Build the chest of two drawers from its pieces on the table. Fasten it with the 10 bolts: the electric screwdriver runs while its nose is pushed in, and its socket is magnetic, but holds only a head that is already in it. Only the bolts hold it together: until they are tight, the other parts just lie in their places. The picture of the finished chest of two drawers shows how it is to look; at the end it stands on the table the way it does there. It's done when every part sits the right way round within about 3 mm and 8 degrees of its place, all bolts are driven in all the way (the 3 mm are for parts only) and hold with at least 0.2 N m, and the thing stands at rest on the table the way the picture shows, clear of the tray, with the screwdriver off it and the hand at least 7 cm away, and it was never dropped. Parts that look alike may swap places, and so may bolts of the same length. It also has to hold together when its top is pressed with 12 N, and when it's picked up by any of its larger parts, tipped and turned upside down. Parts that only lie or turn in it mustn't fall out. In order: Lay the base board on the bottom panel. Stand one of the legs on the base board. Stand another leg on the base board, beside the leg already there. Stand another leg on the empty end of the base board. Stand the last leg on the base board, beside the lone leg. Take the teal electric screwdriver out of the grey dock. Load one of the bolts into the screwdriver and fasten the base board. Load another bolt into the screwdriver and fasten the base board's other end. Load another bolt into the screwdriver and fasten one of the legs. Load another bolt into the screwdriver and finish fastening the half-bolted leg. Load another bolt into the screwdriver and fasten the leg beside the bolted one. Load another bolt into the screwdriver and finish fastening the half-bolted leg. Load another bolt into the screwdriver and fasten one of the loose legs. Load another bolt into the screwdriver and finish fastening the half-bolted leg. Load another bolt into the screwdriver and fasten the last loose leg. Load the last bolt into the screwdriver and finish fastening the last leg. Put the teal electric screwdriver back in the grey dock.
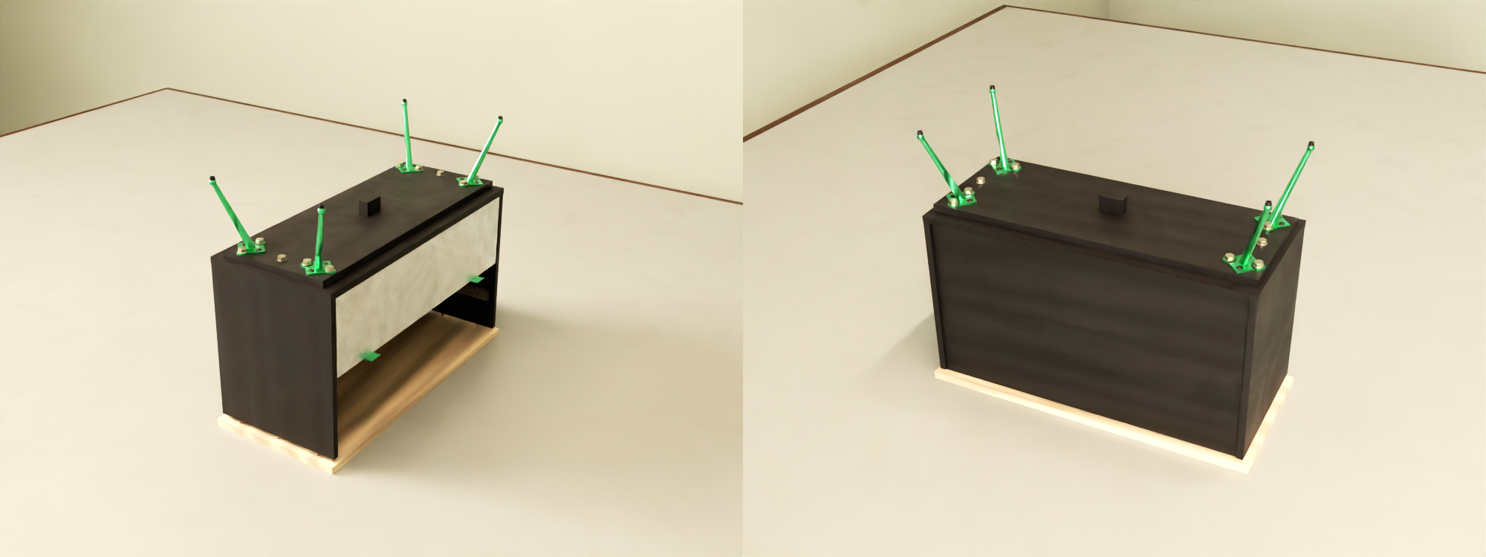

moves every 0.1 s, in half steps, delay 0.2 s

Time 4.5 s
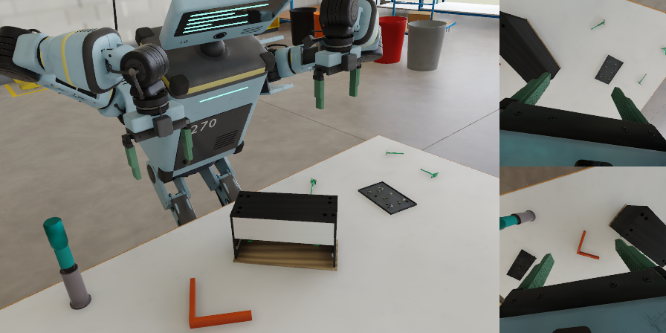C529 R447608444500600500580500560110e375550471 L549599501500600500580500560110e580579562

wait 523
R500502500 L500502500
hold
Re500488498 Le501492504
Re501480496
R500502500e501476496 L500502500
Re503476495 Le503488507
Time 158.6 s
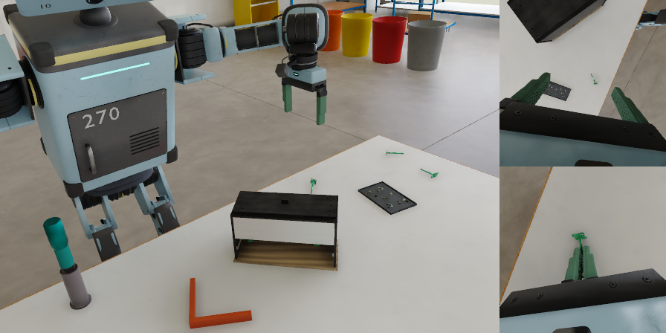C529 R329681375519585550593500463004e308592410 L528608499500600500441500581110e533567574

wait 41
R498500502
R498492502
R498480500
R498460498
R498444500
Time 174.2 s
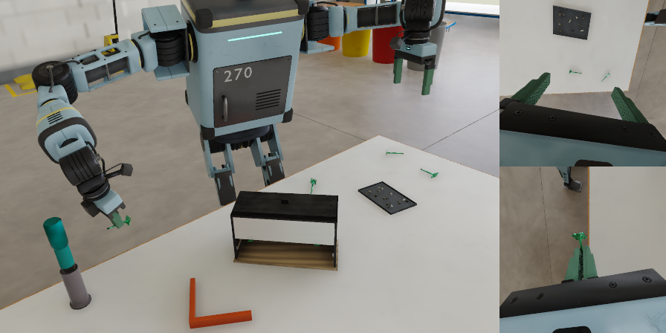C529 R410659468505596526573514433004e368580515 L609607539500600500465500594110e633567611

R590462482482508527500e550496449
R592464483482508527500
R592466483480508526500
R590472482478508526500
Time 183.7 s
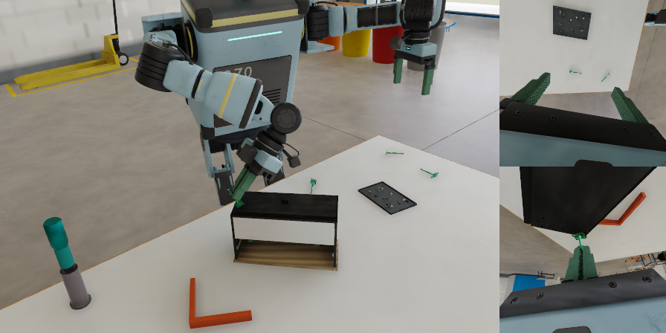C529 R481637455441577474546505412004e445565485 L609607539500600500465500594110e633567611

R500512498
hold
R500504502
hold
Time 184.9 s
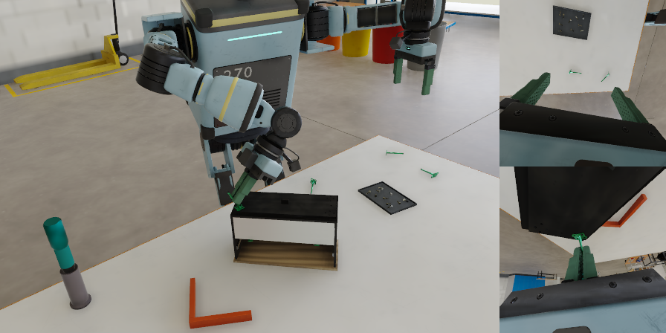C529 R481639455441576474546505412004e445567485 L609608539500600500465500594110e633567611

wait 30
R498502502
R496502499
hold
hold
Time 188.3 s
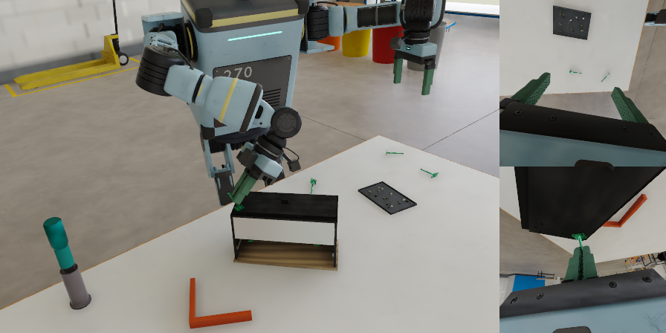C529 R481639455441576473546505412004e444567485 L609608539500600500465500594110e633567611

R498502500
R498502502
hold
R497502503
R495502503
hold
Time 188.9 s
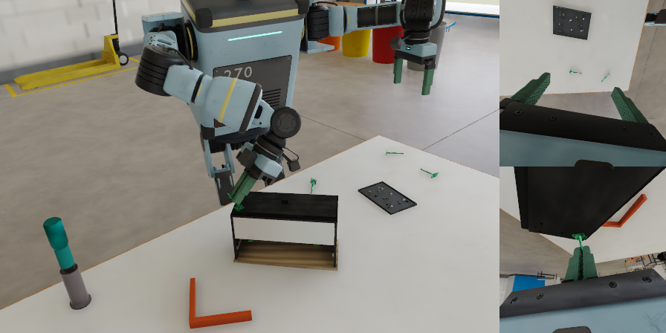C529 R481639455441576473546505412004e444567485 L609608539500600500465500594110e633567611

R496502501
R496502499
hold
R498502498
hold
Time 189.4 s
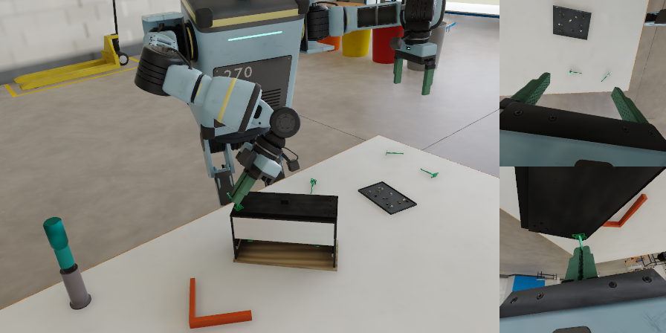C529 R481639455441577474546505412004e444567485 L609608539500600500465500594110e633567611

hold
R498502500
R498502502
hold
hold
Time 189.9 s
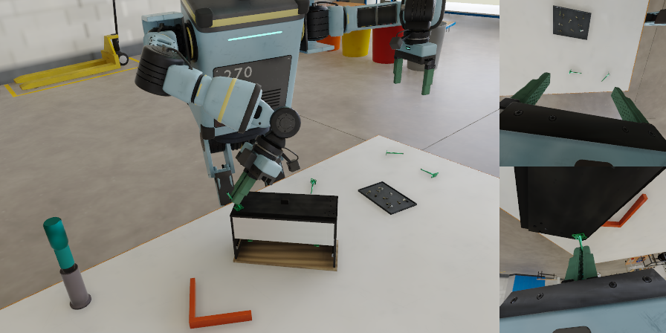C529 R481639455441577474546505412004e444567485 L609608539500600500465500594110e633567611

hold
hold
Re492524498
hold
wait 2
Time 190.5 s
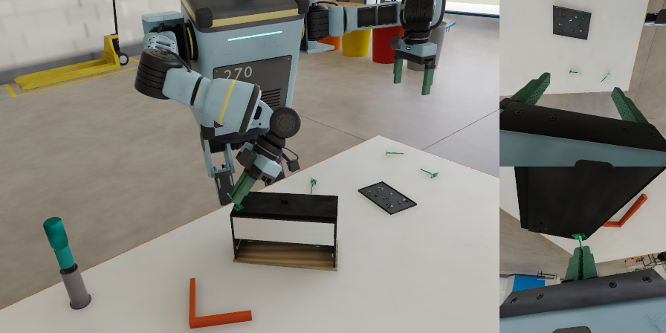C529 R481639455441577474546505412004e443570485 L609607539500600500465500594110e633567611

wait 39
R498502500
R498502498
hold
R500502500
R500502502
R497502503
hold
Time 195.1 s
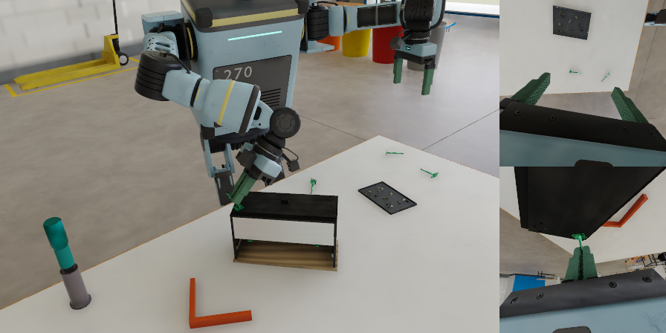C529 R481639455441576474546505411004e443570485 L609607540500600500465500594110e633567611

R495500503
R496502501
R494502499
hold
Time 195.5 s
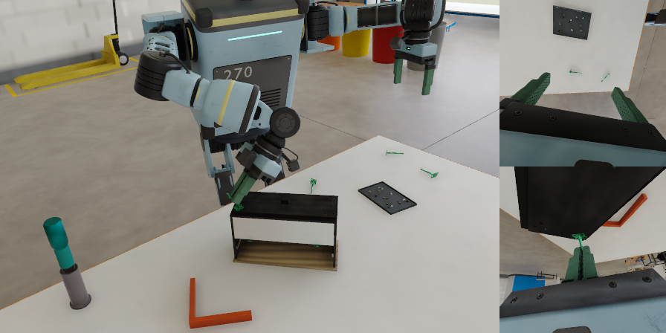C529 R481639455441577473546505412004e442570485 L609608539500600500465500594110e633567611

R497502497
R498502498
R500502498
hold
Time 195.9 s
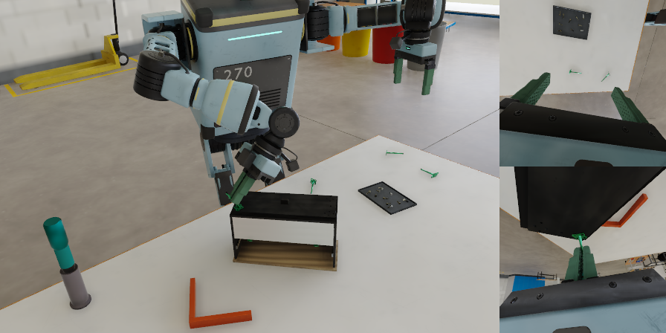C529 R481639455441577474546505412004e442570485 L609607540500600500465500594110e633567611

R500502500
hold
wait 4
Re494516499
hold
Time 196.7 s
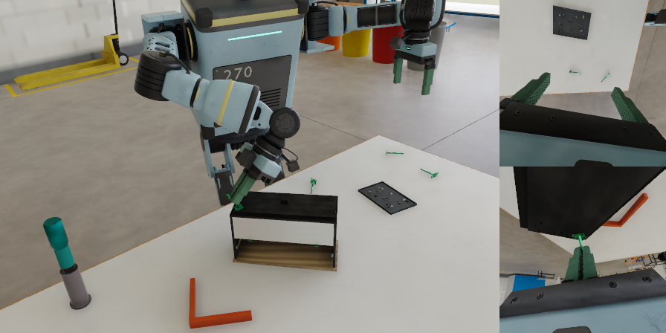C529 R481639455441576474546505412004e443570485 L609607540500600500465500594110e633567611

R498502500
hold
hold
hold
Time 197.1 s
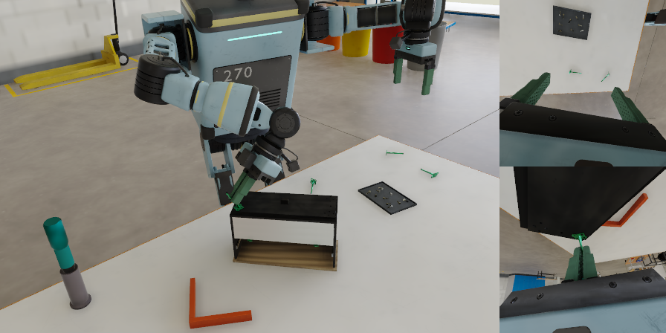C529 R481639455441576474546505412004e442572485 L609608540500600500465500594110e633567611

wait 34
R498500500
hold
hold
R498502498
R500502500
R500502502
hold
R497502503
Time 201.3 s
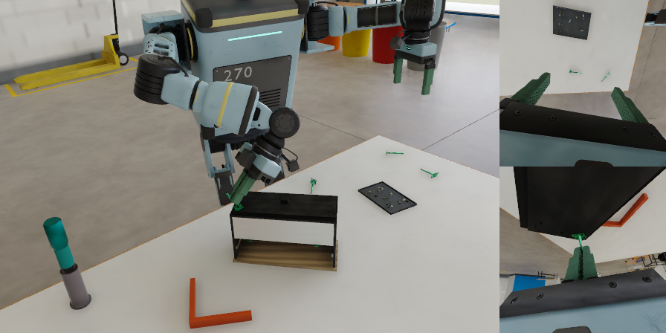C529 R481639455441576474546505411004e442572485 L609607539500600500465500594110e633567611

R495502503
hold
R494502501
R496502499
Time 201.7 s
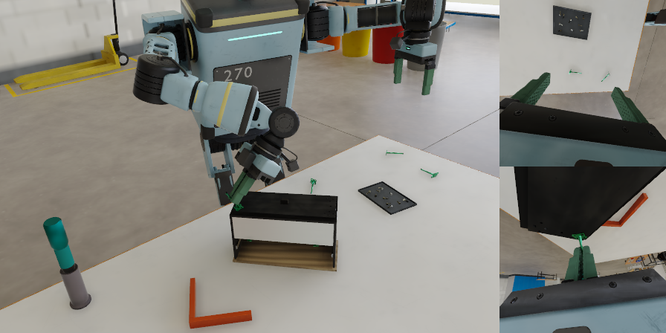C529 R480639455441577473546505412004e441572485 L609608539500600500465500594110e633567611

R498502498
hold
R500502498
hold
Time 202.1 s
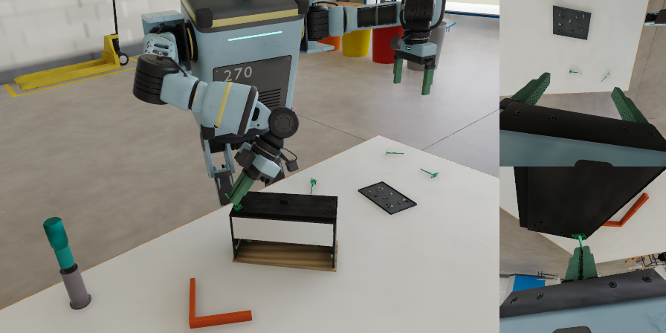C529 R480639455441577474546505411004e441572485 L609607540500600500465500594110e633567611

hold
R500502500
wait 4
Re496514499
hold
hold
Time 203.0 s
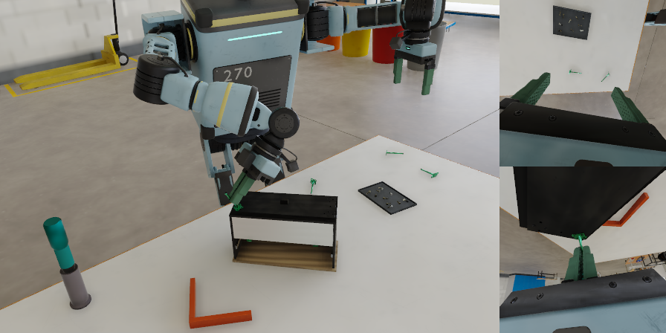C529 R480639455441576474546505411004e441573485 L609608539500600500465500594110e633567611

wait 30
R498502500
hold
hold
R498502498
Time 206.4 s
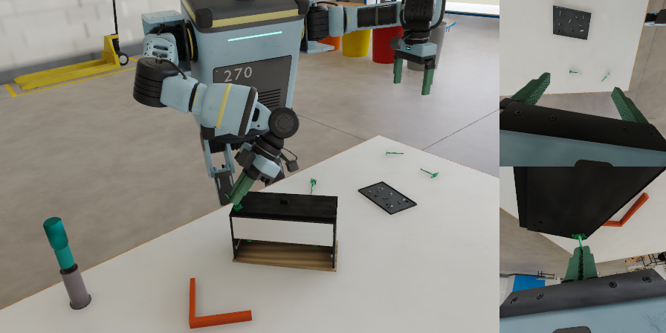C529 R480639455441577474546505412004e441574485 L609608540500600500465500594110e633567611

R500502500
hold
R500502502
R497502503
hold
R495502503
R494502501
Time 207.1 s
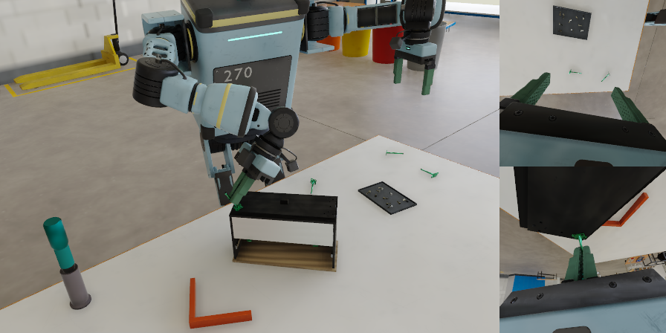C529 R480639455441576473546505412004e440574485 L609608539500600500465500594110e633567611

R494502499
R497502497
hold
R498502498
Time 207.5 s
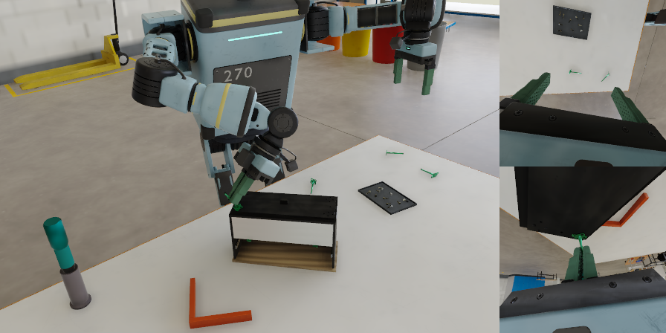C529 R480639455442577474546505412004e440574485 L609608540500600500465500594110e633567611

R500502498
hold
R500502500
hold
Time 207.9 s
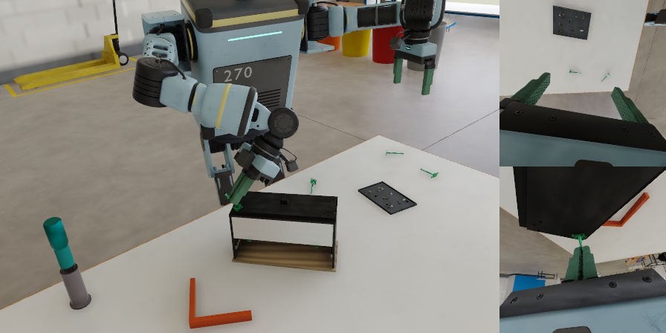C529 R480639455441576474546505411004e441574485 L609607539500600500465500594110e633567611

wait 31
R500502502
hold
R502502502
R504502501
hold
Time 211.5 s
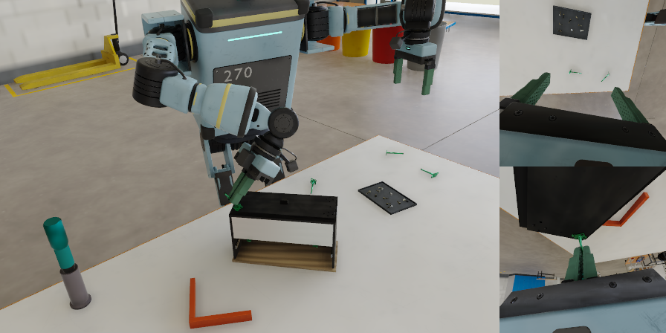C529 R480639455441576474546505411004e441574485 L609608539500600500465500594110e633567611

R504502501
R503502503
R503502505
R501502506
R499500506
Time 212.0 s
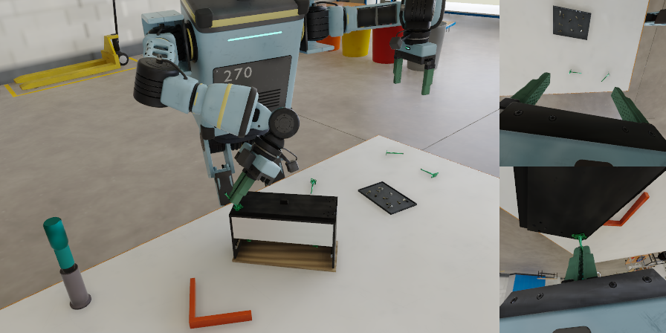C529 R480639455441576474546505411004e441574485 L609607539500600500465500594110e633567611

R497502503
R498502502
R498502500
R498502498
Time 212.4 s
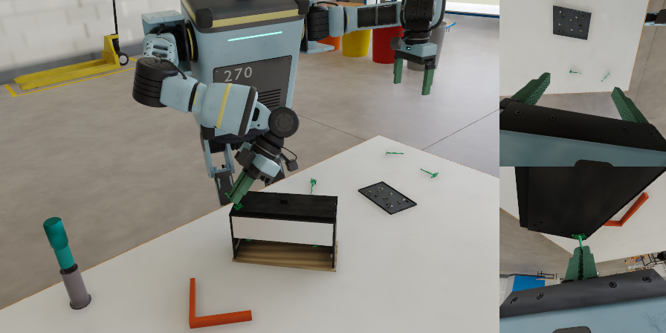C529 R480639455441576473546505412004e440574485 L609608539500600500465500594110e633567611

R500502498
R502502498
hold
R502502502
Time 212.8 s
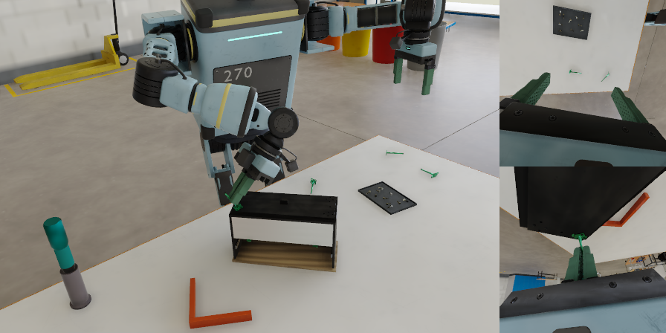C529 R480639455441576474546505411004e441574485 L609607540500600500465500594110e633567611

hold
hold
hold
hold
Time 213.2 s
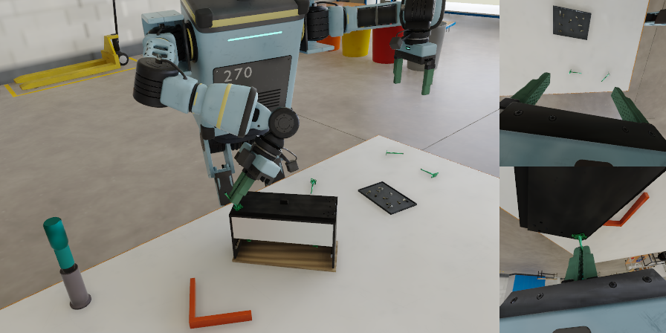C529 R480639455441576474546505411004e441574485 L609607539500600500465500594110e633567611

hold
Re496514499
hold
hold
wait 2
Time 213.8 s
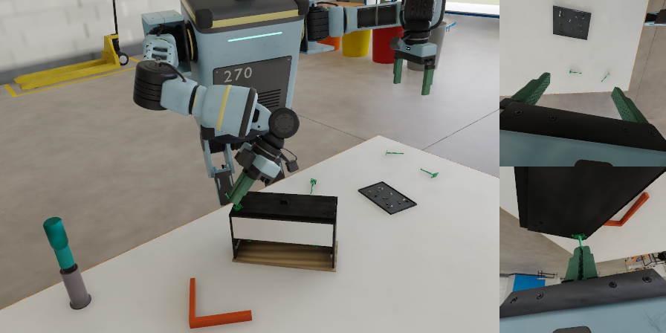C529 R480639455441576474546505411004e440575485 L609607539500600500465500594110e633568611

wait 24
R500500502502502500500
R500500502502504498500
R500500500
hold
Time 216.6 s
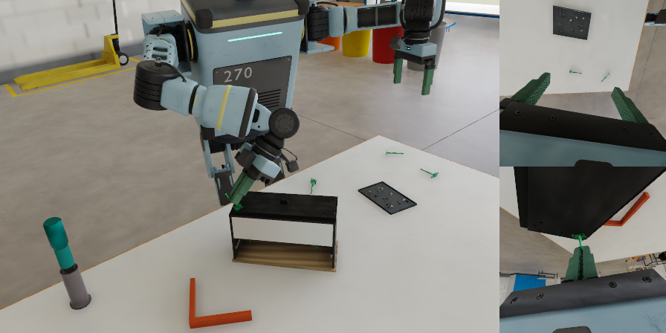C529 R480639455441576475545506411004e440576485 L609608539500600500465500594110e633568611

R502502500
hold
R502502502
R501502504
